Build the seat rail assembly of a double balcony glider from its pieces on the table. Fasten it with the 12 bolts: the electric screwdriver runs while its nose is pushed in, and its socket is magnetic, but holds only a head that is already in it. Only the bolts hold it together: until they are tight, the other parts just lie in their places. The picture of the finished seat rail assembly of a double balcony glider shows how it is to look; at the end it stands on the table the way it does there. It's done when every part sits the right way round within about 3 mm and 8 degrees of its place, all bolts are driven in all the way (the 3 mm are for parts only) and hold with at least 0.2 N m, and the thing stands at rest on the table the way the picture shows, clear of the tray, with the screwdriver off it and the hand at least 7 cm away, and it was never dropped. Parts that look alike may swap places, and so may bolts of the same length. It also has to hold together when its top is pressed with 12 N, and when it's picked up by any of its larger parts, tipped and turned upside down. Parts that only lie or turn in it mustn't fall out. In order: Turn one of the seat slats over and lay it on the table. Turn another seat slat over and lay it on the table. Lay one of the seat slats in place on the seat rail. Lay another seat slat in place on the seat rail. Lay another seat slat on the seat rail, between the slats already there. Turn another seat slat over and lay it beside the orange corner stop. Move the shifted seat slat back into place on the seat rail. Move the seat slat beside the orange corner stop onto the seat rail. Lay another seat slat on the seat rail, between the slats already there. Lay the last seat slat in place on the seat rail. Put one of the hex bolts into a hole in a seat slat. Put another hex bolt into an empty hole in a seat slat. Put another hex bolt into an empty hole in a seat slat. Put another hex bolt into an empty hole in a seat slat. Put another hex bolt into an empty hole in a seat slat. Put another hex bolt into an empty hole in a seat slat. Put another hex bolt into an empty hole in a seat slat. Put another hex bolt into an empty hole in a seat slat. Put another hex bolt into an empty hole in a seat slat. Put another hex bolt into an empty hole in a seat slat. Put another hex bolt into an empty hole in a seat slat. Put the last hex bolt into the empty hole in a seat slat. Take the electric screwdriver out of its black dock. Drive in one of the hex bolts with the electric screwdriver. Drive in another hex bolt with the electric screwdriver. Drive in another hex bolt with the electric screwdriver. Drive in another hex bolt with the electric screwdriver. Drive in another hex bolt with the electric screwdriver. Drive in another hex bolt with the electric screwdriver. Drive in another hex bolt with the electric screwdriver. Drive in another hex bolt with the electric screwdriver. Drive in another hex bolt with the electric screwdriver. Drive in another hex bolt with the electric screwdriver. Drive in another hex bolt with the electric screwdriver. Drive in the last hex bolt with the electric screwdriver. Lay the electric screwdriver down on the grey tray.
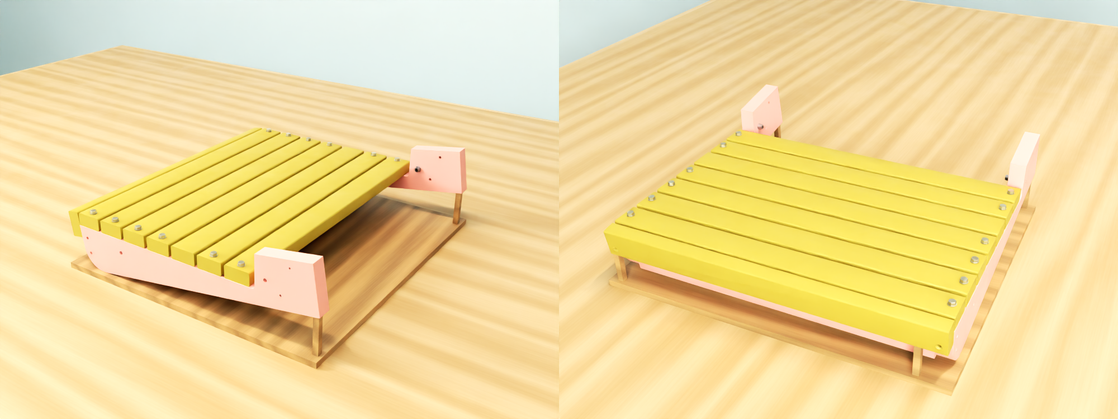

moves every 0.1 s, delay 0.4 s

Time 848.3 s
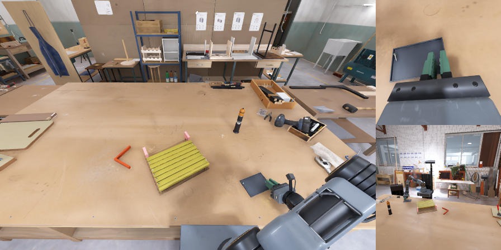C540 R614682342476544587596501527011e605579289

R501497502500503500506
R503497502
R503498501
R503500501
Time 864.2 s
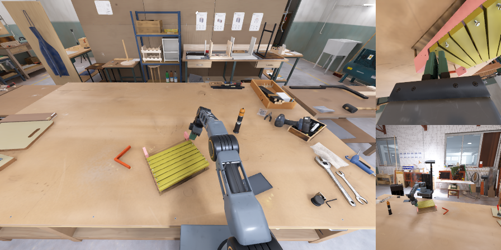C540 R511667410466593485499483401006e537602335

R501504500
R500502500
R500502500
hold
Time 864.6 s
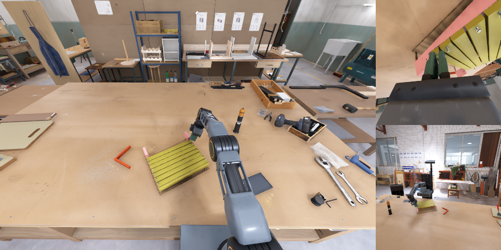C540 R512668410466593484499483401006e537603335

R500501500
hold
R500501500
R500501500
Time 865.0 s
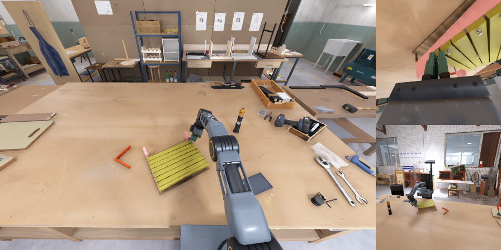C540 R512670410466593484499483401006e538603335

R500501500
hold
R500501500
hold
R500501500
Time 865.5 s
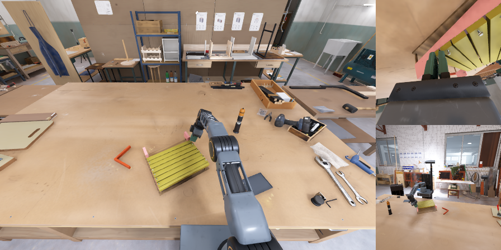C540 R512670410466593484499483401006e538603335

hold
hold
R500501500
hold
R500502500
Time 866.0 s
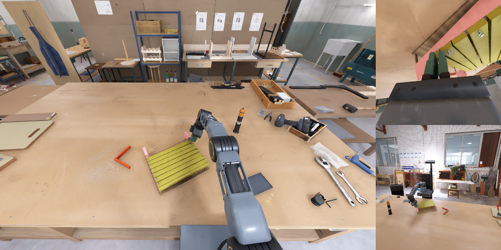C540 R512671410466593484499483401006e538603335

R500502500
R501503500
R501503500
R501503500
R500503500
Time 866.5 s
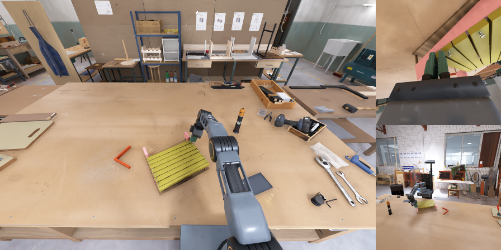C540 R512671410466593484499483401006e538604336

hold
hold
hold
hold
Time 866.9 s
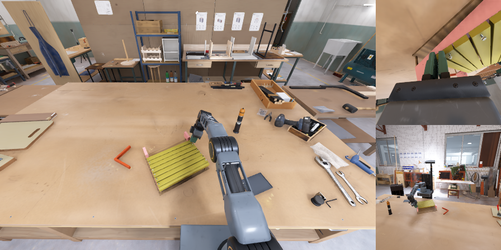C540 R512673410466593484499483401006e538605336

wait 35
R500500500500500500514
R500500500500500500505
hold
hold
hold
hold
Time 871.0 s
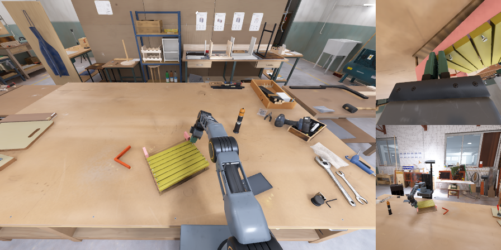C540 R512673410466593484499483401012e538605336

hold
R501498500
R501495499500500500506
R505490496499502498500
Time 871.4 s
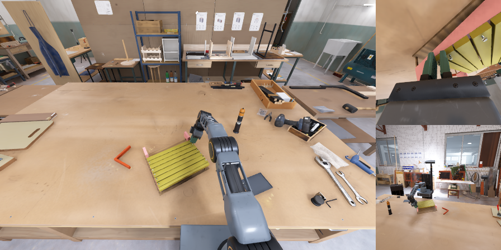C540 R512673410466593484499483401011e538605336

R510486491496503496500
R518487484492506492500
R525490477489509487500
R529493471486511483500
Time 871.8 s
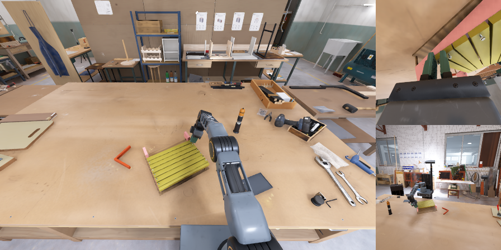C540 R513671409467593484498482402011e538602335

R532495467485513481500
R534497466485513480500
R535498465485512480500
R535499464486511479500
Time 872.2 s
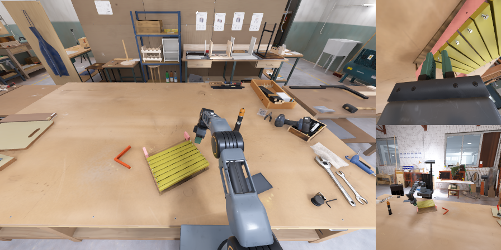C540 R523666400480594473481469407017e539593333

R536499464487510478500
R536500463488510478500
R537502463488509477500
R537502464489508477500
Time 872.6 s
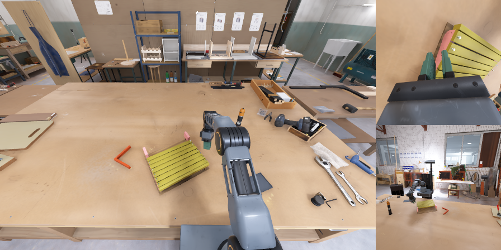C540 R538665385501589455454461420017e541585329

R536503464490506477500
R536505464491505478500
R535507466492504478500
R535510467493503479500
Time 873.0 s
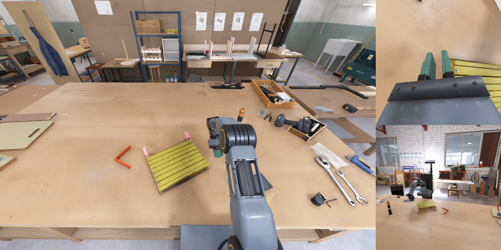C540 R553666369521577439432467434017e544581327

R535513466494502479500
R532516468495501481500
R528519472496500485500
R521521479498499490500
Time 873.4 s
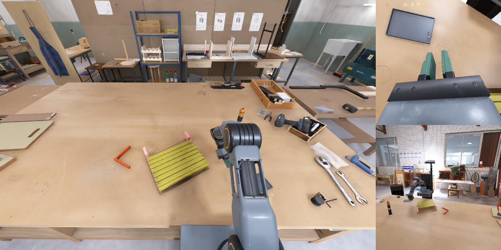C540 R567668355537561430421482442017e546580327

R514521486499499495500
R507517493
R503510498
R501505500500500500500
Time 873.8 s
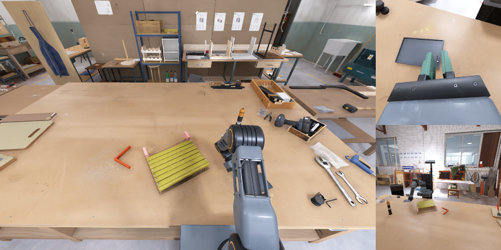C540 R580675342550546426418498444017e550583328

hold
R500500500
hold
hold
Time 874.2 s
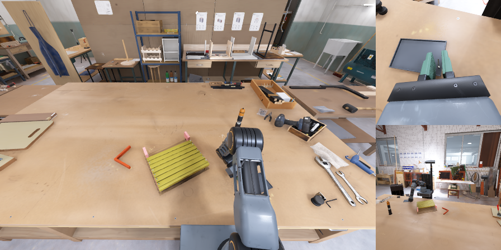C540 R583681340551544426418500443017e552588331

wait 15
R500500500500500500494
hold
R501500501
R501501502500501500504
R501502503
R501502503500502500500
R501502502500504499500
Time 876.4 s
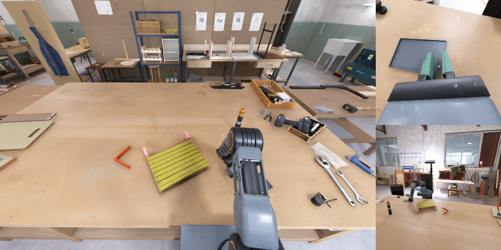C540 R583681340551544426418500443014e552588331

R501501501500507499500
R502500501500510500500
R503500501500511500500
R503500501500511500500
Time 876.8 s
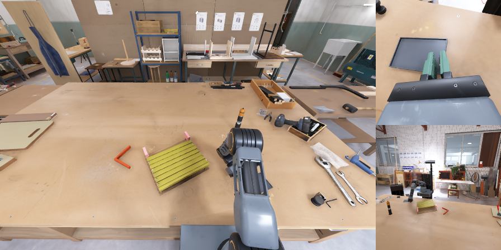C540 R583682341549544424416501446011e553590331

R502500501500511500500
R502500502500512500500
R502500502500511500500
R502500502500511500500
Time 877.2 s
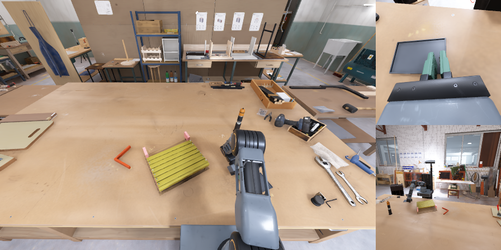C540 R584682341537543418408501460011e557593332

R502500501500511500500
R502500501500510501506
R501499500500507501500
R499497499
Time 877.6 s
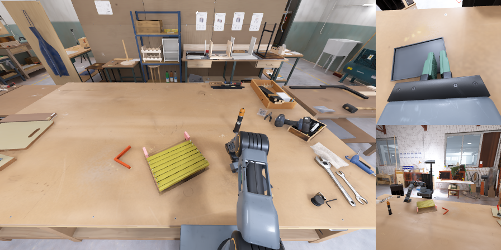C540 R585682342524543413403501474011e560595332

R497497499
R496499499
R497500499
hold
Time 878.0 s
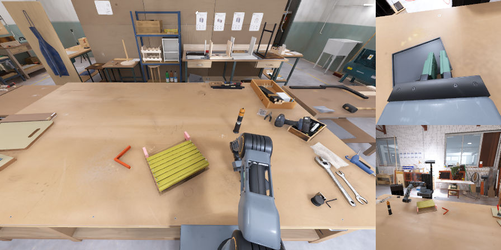C540 R585682342512543411401500486011e564597332

hold
hold
hold
hold
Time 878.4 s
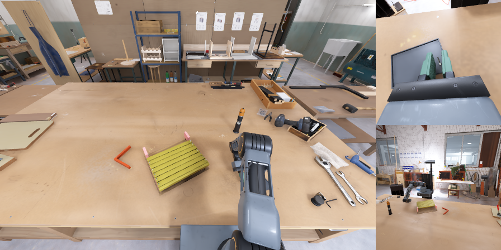C540 R584681342512544411401500486017e564596332

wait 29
R500500500500500500494
R500500500500496500500
R501500500500491500500
R501500499500487500504
R501501499500485500500
R501501500500488500500
R501502500500493500500
R501502500500500500500
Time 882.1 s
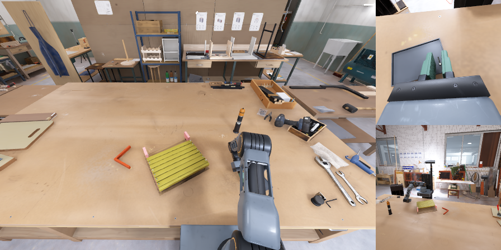C540 R584681342520544412403500478011e561595332

R502501500500505500500
R502500500500508500500
R502500500500509500500
R502499501500508500500
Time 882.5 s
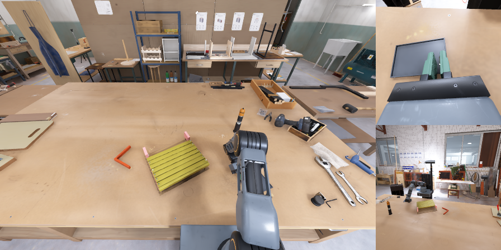C540 R585682342532543416407500464011e559594332

R502499500500507500506
R501499499500505500500
R499498499
R497498499
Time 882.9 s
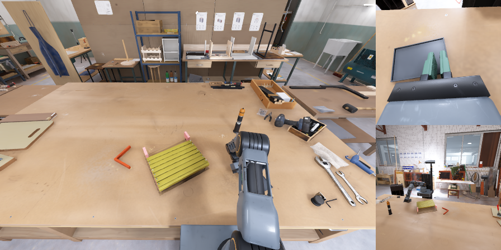C540 R585682342523543413403500475011e562596332

R496499499
R497500500
hold
hold
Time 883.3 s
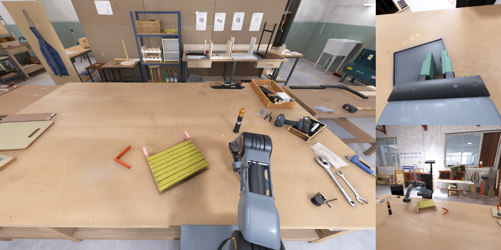C540 R586681342517544412402500481017e563595331

hold
hold
hold
hold
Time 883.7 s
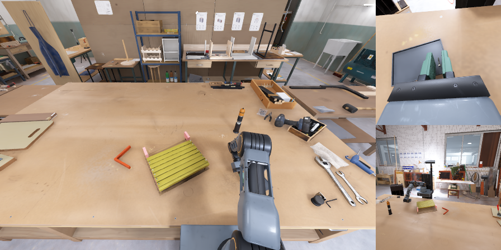C540 R585681341518544412402500480017e563595332

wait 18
R500500500500500500494
R500500499500502500500
R500500499500504500500
R501501499500506500504
R501502499500506499514
R501503499
R500504500500501500500
R499504500
R500503500500500500494
